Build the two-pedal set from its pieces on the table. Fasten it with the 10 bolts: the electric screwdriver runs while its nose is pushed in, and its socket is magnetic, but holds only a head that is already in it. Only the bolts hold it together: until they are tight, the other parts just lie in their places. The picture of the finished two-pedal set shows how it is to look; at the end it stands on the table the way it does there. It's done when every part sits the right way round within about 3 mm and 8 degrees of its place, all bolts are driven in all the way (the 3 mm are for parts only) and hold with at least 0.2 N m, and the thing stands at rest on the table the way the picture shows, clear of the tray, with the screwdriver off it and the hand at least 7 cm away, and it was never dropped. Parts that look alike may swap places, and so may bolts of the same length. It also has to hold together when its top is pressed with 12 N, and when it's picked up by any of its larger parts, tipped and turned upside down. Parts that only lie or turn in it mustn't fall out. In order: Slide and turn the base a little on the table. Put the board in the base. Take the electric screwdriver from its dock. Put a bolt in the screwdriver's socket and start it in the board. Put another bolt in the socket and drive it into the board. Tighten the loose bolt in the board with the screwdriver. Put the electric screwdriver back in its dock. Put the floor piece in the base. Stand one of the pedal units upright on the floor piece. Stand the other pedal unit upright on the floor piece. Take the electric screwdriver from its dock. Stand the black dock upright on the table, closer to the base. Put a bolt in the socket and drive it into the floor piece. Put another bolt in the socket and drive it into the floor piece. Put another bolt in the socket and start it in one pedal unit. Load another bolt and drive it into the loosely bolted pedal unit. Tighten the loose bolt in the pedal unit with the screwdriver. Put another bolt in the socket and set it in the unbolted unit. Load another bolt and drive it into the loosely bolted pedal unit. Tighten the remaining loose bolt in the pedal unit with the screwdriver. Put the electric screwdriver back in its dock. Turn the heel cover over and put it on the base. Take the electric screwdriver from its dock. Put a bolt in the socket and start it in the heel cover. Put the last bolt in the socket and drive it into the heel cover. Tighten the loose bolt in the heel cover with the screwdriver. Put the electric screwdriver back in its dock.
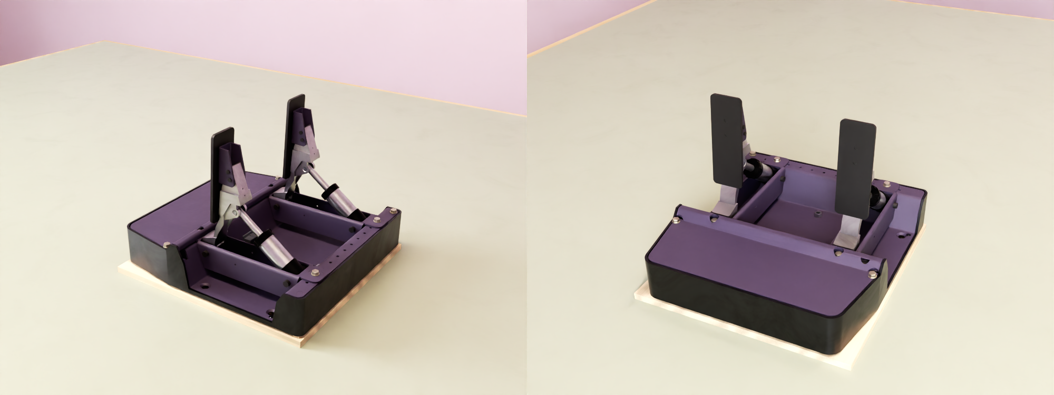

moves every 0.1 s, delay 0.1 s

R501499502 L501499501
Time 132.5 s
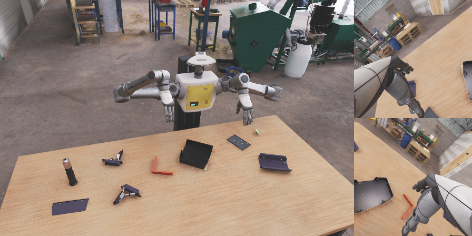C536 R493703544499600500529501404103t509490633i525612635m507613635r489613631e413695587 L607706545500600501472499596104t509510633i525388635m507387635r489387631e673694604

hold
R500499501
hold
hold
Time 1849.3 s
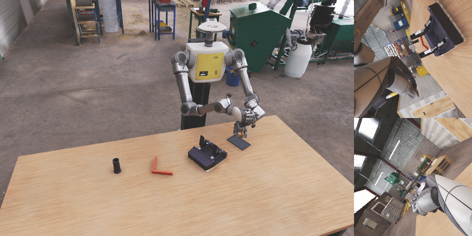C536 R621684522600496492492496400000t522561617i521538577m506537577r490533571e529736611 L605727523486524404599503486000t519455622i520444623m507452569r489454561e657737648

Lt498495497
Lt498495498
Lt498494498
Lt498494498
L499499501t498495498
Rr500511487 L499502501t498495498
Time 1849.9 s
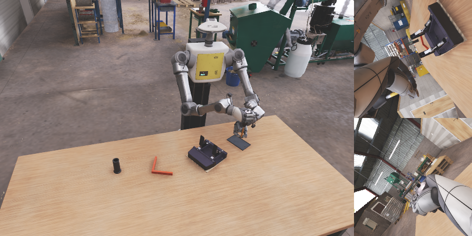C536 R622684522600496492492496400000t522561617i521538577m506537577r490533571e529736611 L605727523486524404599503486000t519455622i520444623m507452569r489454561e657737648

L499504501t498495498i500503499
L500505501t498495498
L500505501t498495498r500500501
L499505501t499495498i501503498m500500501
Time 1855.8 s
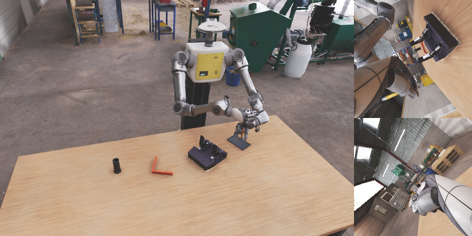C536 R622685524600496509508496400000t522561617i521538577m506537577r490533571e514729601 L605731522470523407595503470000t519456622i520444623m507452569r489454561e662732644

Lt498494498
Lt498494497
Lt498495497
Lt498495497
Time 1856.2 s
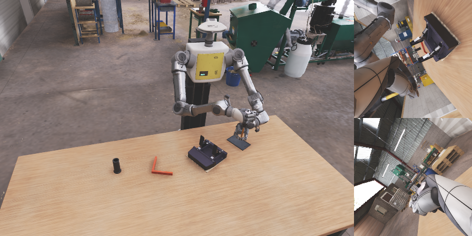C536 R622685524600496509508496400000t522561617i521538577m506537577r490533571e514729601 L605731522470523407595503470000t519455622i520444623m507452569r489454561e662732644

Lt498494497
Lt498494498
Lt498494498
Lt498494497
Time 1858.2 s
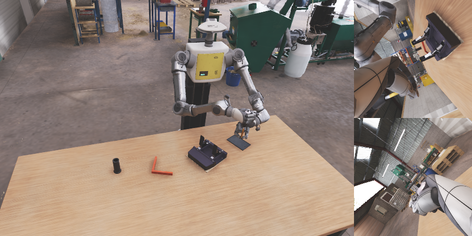C536 R622685524600496509508496400000t522561617i521538577m506537577r490533571e514729601 L606728522470523407595503470000t519456622i520444623m507452569r489454561e662731644

Lt498494498
Rm500508484 Lt498494497
L499499501t498495497
Lt498495497
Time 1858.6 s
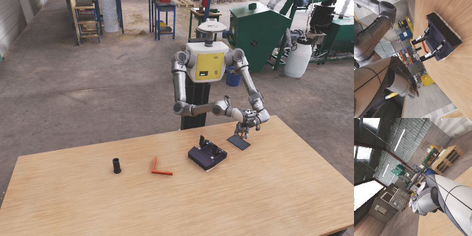C536 R622685524600496509508496400000t522561617i521538577m506537577r490533571e514729601 L605728522470523407595503470000t519455622i520444623m507452569r489454561e662731644

Lt498494497
Lt498494498
Lt498494498
Lt498494497
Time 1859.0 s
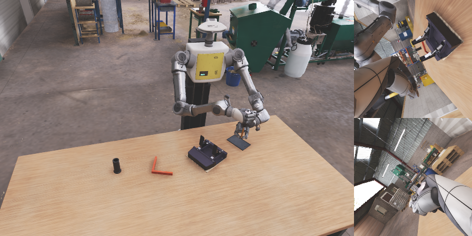C536 R622685524600496509508496400000t522561617i521538577m506537576r490533571e514729601 L605728522470523407595503470000t519456622i520444623m507452569r489454561e662731644

Lt498495497
L499498501t498495497
Lt498494497
L499497501t498494498
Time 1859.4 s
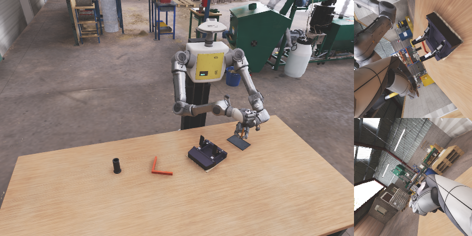C536 R622685524600496509508496400000t522561617i521538577m506537576r490533571e514729601 L605728522470523407595503470000t519456622i520444623m507452569r489454561e662731644

L500497501t498494498
L500497501501497500500t498494497
L498498501501490500500t498495497
R499499502 Lt498495497
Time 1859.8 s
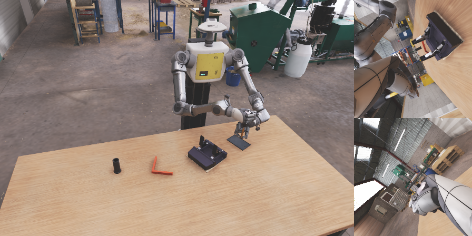C536 R622685524600496509508496400000t522561617i521538577m506537576r490533571e514729601 L606727522472523407596503471000t519455622i520444623m507452569r489454561e662731644

Rr500511489 L499498502499502500500t498494497e506493496
L502498501499512500500t498494497
L503498500500516500500t498494497
L501497501500511500500t498494497
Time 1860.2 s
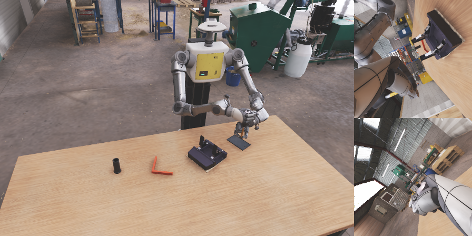C536 R621685524600497509508496400000t522561617i521538577m506537577r491533571e514729601 L605727522471523407596503471000t519456622i520444623m507452569r489454561e664730643

Rm501509485 L499497501500499500500t498494497
Rr499511488 L497497502500491500500t498495498
Lt498495498
Lt498495498
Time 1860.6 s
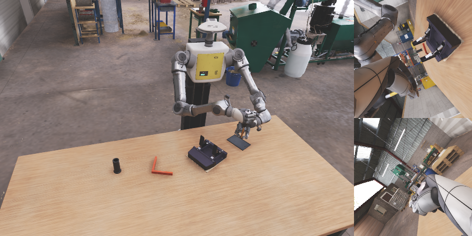C536 R622685524600497509508496400000t522561617i521538577m506537577r491533571e514729601 L605727522468524408595503468000t519456622i520444623m507452569r489454561e665728642

Lt498495498
Lt498495497
Lt498495497
Ri501511483 L499497502t498495497
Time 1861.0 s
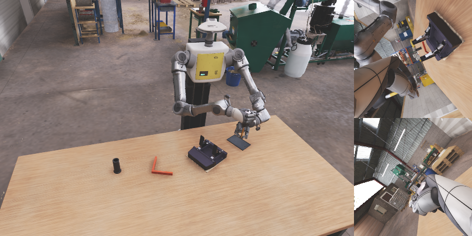C536 R622685524600497509508496400000t522561617i521538577m506537577r490533571e514729601 L605727522470524408595503470000t519456622i520444623m507452569r489454561e665729643

L499498502t498495498
Rm500508484 L499501502t498495498
L499504502t498495498
L500505501t498495498
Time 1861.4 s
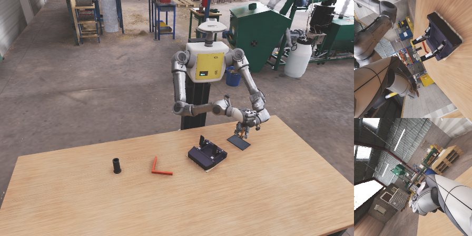C536 R622685524600497508508496400000t522561617i521538577m506537577r490533571e514729601 L605727522470523407595503470000t519456622i520444623m507452569r489454561e665729643

L500506501t499495498i501503499r500500501
L499505502t499495498m500500501
L499504502t498495498
Lt498495498
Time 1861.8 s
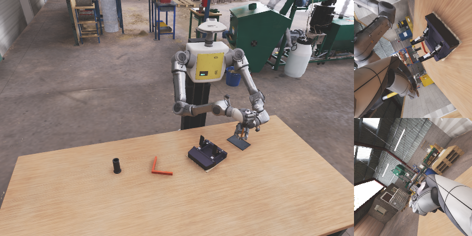C536 R622685524600497508508496400000t522561617i521538577m506537577r490533571e514729601 L605730522470523408595503470000t519456622i520444623m507452569r489454562e664730644

L499501501t498495498
Lt498496498
Lt498496498
Lt498496498
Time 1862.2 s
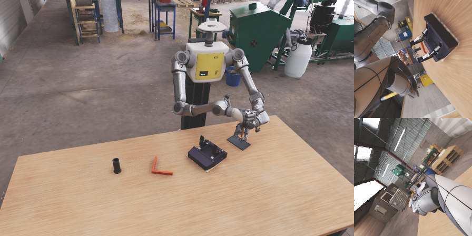C536 R622685524600496509508496400000t522561617i521538577m506537577r490533571e514729601 L605731522470523408595503470000t519455622i520444623m507452570r489454562e664730644

Lt498496498
Lt498495498
Lt498495498i500504498
Lt498494498m500500499
Lt499494498r500500499
Lt499494497
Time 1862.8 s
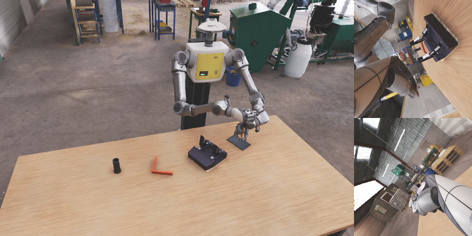C536 R622685524600496509508496400000t522561617i521538577m506537577r490533571e514729601 L605731522470523408595503470000t519455623i520444623m507452569r489454562e664730644

Lt499494497
Lt499494497
Lt499494498
Lt499494498
Lt499494497
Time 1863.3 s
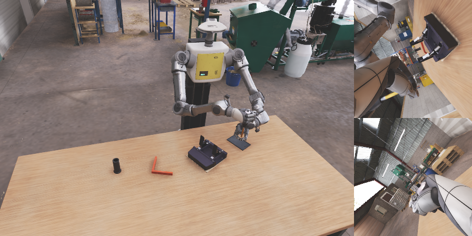C536 R622685524600496509508496400000t522561617i521538577m506537577r490533571e514729601 L605731522470523408595503470000t519455622i520444623m507452569r489454561e664730644

R499497502m500509484 Lt498495497
R500494501 Lt498495497
R500489501r499511487 Lt498494497
R500486502 Lt499494497
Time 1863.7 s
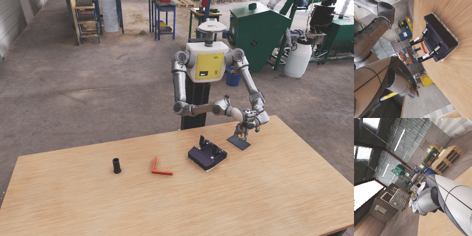C536 R622684524600496508508496400000t522561617i521538577m506537577r490533571e514729601 L605731522470523408595503470000t519455622i520444623m507452569r489454561e664730644

R499484502 Lt499494497
R499485502 Lt498494498
R499488502 Lt498494498
R499493501r499511488 Lt498494497
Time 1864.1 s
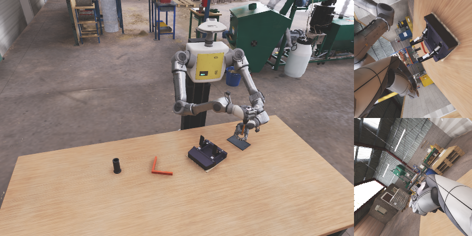C536 R622679525600496509508496400000t522561617i521538577m506537576r490533570e515727600 L605731522470523408595503470000t519455622i520444623m507452569r489454561e664730644

Lt498494497
Lt498495497
Lt498495497
Lt498494497
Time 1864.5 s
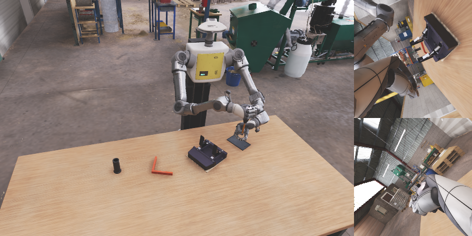C536 R622677524600496509508496400000t522561617i521538577m506537577r490533570e515726599 L605731522470523408595503470000t519455622i520444623m507452569r489454561e664730644

Lt498494497
Lt498494497
R497499502 Lt498494498
R492500503 Lt498494498
R483502504500502501500 Lt498494497
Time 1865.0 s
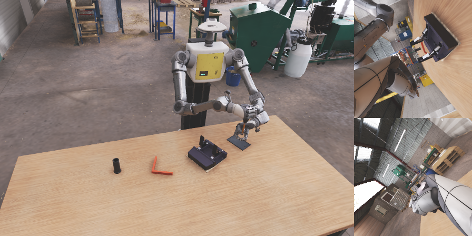C536 R621678525600496508508496400000t522561617i521538577m506537577r490533570e514727599 L605731522470523408595503470000t519455622i520444623m507452569r489454561e664730644

R472505506500504501500r500511488 Lt498494497
R463507507500505500500 Lt498494497
R456509506499506500500 Lt498494498
R453509507499507500500e470518518 Lt498494498
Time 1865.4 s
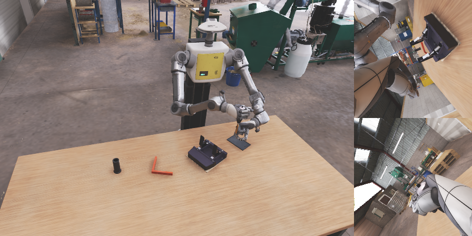C536 R609680527600496502502497400000t522561617i521538577m506537577r490533570e506734606 L605731522470523408595503470000t519455622i520444623m507452569r489454561e664730644

R451510508500507501500 Lt498494497
R449510510500507501500 Lt498495497
R449509510500506500500 Lt498495497
R450509509499506500500 Lt498494497
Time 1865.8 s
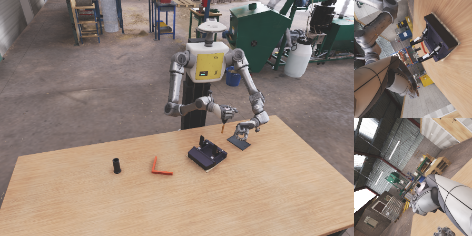C536 R590685529600497492492497400000t522561617i521538577m506537576r491533570e497740614 L605731522470523408595503470000t519455622i520444623m507452569r489454561e664730644

R450510508499507500500 Lt498494497
R451510508500507500500 Lt498494498
R451509508500507500500 Lt498494498
R450509508500507501500i502511483e468505526 Lt498494497
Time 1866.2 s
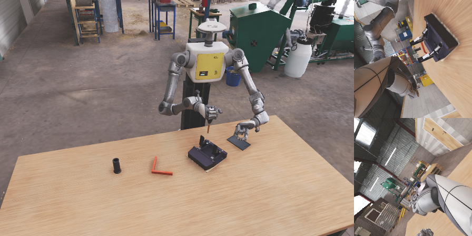C536 R569689533598496482482497402000t522561617i521538577m506537576r491533570e485746626 L605731522470523408595503470000t519455622i520444623m507452569r489454561e664730644

R450510508500507501500 Lt498494497i501505498
R453510507500506500500 Lt498495497
R459509506500505500500 Lt498495497
R469507506499504501500 Lt498494497
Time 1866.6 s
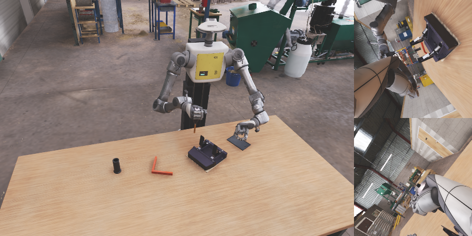C536 R546695536596496471471497404000t522561617i521538577m506537576r491533570e471748641 L605731522470524408595503470000t519456622i520444623m507452569r489454561e664730644

R480504504500503501500r499511489 Lt498494497
R490501503500502500500m500509485 Lt498494497
Lt498494497
Lt498494497
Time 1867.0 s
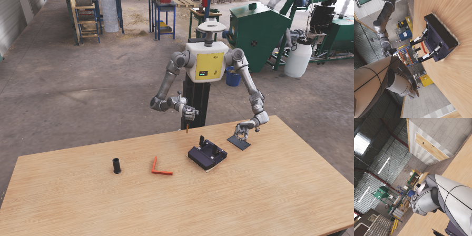C536 R539696537595496468468497405000t522561617i521538577m506537576r490533571e468749645 L605731522470524408595503470000t519456622i520444623m507452569r489454561e664730644

Lt498494497
Ri501512483 Lt498494497
Lt498494497
Lt498494497
Lt498494497
Rr499511488 Lt498494497
Lt498494497
Lt498494497
Lt498494497
Lt498494497
Lt498494497
Lt498494497
Lt498494497
Lt498494497
Lt498494497
Lt498494497
Lt498494497
Lt498494497
Lt498494497
Lt498494497
Lt498494497
Lt498494497
L501499503500499500500t498494497
L500501505502498501500t498494497
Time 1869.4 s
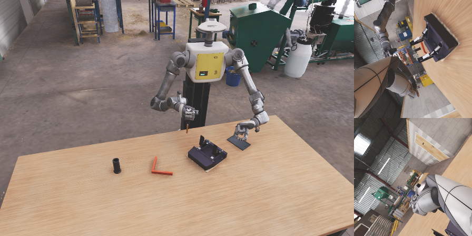C536 R539696537595496468467496405000t522561617i521538577m506537577r490533571e469749645 L605731522470524408595503470000t519456622i520444623m507452569r489454561e664730644

L501504508505496503500t498494497
L503507511508493504500t498494497
L504509515510491505500t498494497
L504510517512489506500t498494497
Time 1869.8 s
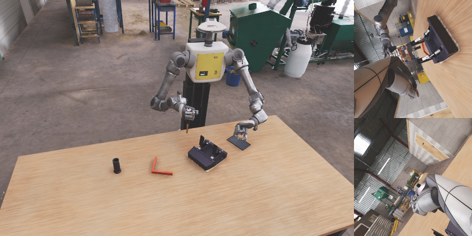C536 R539696537595496468468496405000t522561617i521538577m506537577r490533571e469749645 L606734525476531408597509478000t519456622i520444623m507452569r489454561e665732647

L504511519513488507500t498494497
L504512520513488507500t498494497
L504512520513488507500t498494497
L504512519514488507500t498494497
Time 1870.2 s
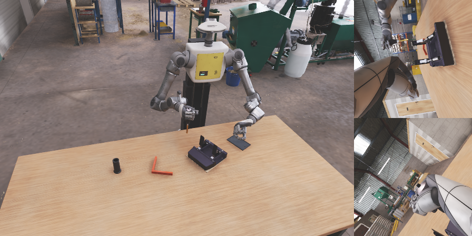C536 R539696538595496468468496405000t522561617i521538577m506537577r490533571e469749645 L609740533488547413598520497000t519456622i520444623m507452569r489454561e663739655

L504511518514487507500t498494497
L504511518513487506500t498494497
L505511518513487506500t498494497
L505511518513488506500t498494497
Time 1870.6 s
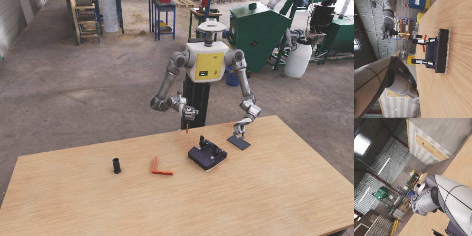C536 R539696537595496468468496405000t522561617i521538577m506537577r490533571e469749645 L611745540498563422594527519000t519456622i520444623m507452569r489454561e656746662

L505512517514488506500t498494497
L505512517514488506500t498494497
L505512517514487506500t498494497e492505506
L506512517514487506500t498494497
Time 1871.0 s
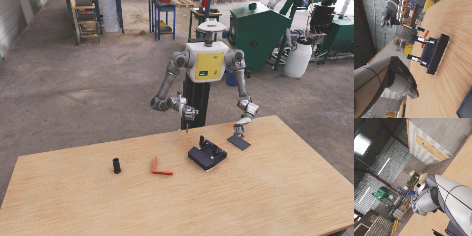C536 R539696537595496468468496405000t522561617i521538577m506537577r490533571e469749645 L614752549505579439585529544000t519456622i520445623m507452569r489454561e649751667

Rm501509484 L506512517514488506500t498494497
L506512518514488505500t498494497e500502504
L506512518514488505500t498494497e506500504
L506513517514487505500t498494497
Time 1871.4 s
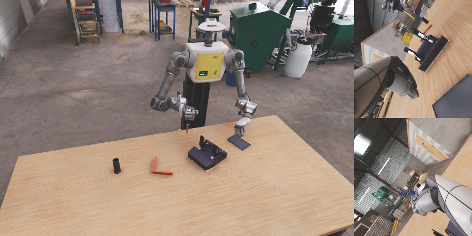C536 R539696537595496468468496405000t522561617i521538577m506537576r490533571e469749645 L617758555507589456575524562000t519456622i520445623m507452569r489454561e648753669

L505513517514487506500t498494497e499501502
L506512516513488506500t498494497e508498502
L507512516513488505500t498494497
L507513517514488505500t498494497
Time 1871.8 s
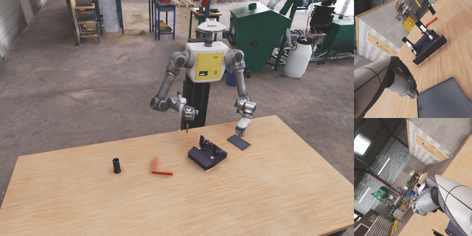C536 R539696537595496468468496405000t522561617i521538577m506537576r490533571e469749645 L620764563506597478558514580000t519456622i520445623m507452569r489454561e649753671

L506513517514488505500t498494497
L505512515512489504500t498494497
L504509512510492503500t498494497
Rm500509484r500511488 L504505509507495502500t498494497e505498498
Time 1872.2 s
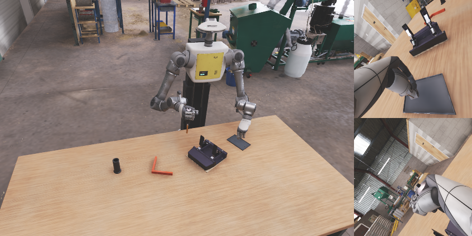C536 R539696537595496468467496405000t522561617i521538577m506537576r490533571e469749645 L621770570502600495546503589000t519456622i520445623m507452569r489454561e646754672

L502501505504497501500t498494497
Lt498494497
L500499501t498494497
Lt498494497
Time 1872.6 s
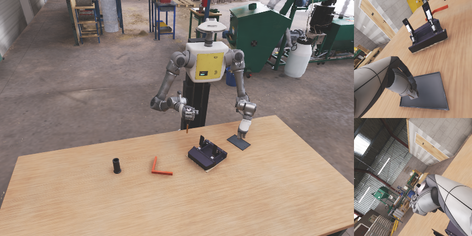C536 R539696537595496468467496405000t522561617i521538577m506537576r491533570e469749645 L622771571501600501542499591000t519456622i520445623m507452569r489454561e647754672

Rr499511488 Lt498494497
Lt498494497
Lt498494497
Lt498494497
L500501502t498494497
L500504502t498494497
L501508502499499501500t498494497
L501511501t498494497
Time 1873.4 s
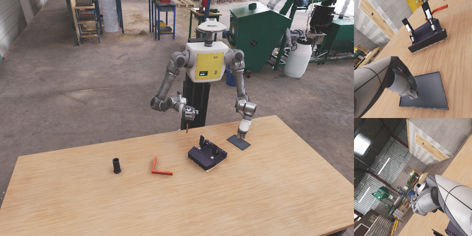C536 R539696537595496468468496405000t522561617i521538577m506537576r490533570e469749645 L622771571501600500542499591000t519456622i520445623m507452569r489454561e647754673

L501513501t498494497
L501512500t498494497
L501509501t498494497
L501505501t498494497
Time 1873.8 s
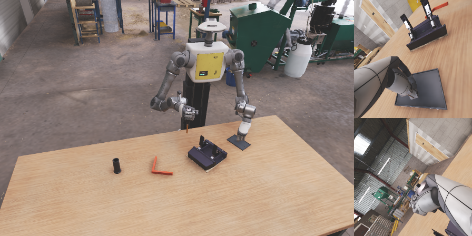C536 R539696538595496468467496405000t522561617i521538577m506537576r490533570e469749645 L622777571501600500542500591000t519456622i520445623m507452569r489454561e647755675

L501502501t498494497
L501500501t498494497
Rm500509485 Lt498494497
Lt498494497
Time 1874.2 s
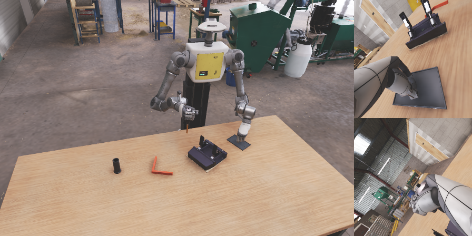C536 R539696537595496468467496405000t522561617i521538577m506537577r490533570e469749645 L623778571501600500542500591000t519456622i520445623m507452569r489454561e647755675

Lt498494497
Lt498494497
Lt498494497
Lt499495498i501502499
Lt500499500i500501500
Lt500501500i500499500
hold
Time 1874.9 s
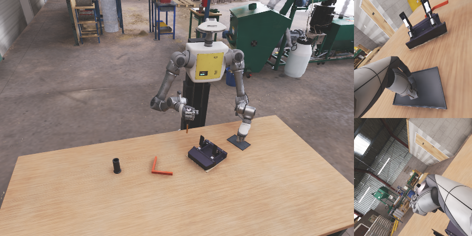C536 R539696537595496468467496405000t522561617i521538577m506537577r490533570e469749645 L623778571501600500542500591000t519456623i520444624m507452569r489454561e647755675

Lt500502500i500498500
Lt499503500i499496500m500501503r500501503
Lt499506500i499493500m500500506r500501506
Lt499507500i499492500m499501508r500501506
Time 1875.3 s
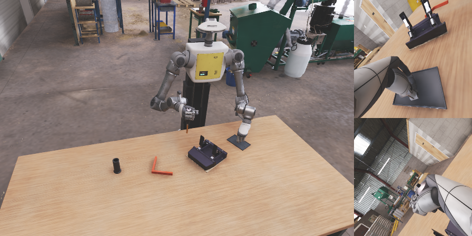C536 R539696537595496468467496405000t522561617i521538577m506537577r490533570e469749645 L623778571501600500542500591000t518459623i520441623m507453571r489455563e647755675

Lr500501506
Lm500501504r500501504
Lm500500502r500501503
Lm500499502
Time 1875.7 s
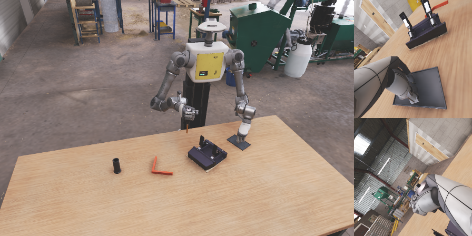C536 R539696537595496468467496405000t522561617i521538577m506537577r490533570e469749645 L623778571500600500542500591004t517465622i519434623m507454578r489456570e647755675

hold
hold
hold
hold
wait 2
